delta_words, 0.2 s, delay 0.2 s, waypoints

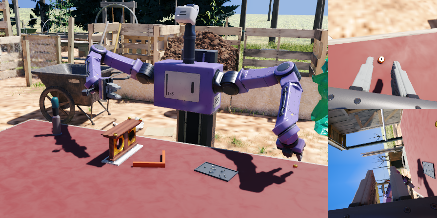R -190 312 1336, 62 0 -78, 0 100 0, 30. L 542 528 1210, 45 71 54, 76 0 -64, 36. Base. Camera 593, 1 27 96, 100 -2 0

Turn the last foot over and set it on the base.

R right 0 tipaway 0 L right 7 down 11 away 8 open 7 B500500500
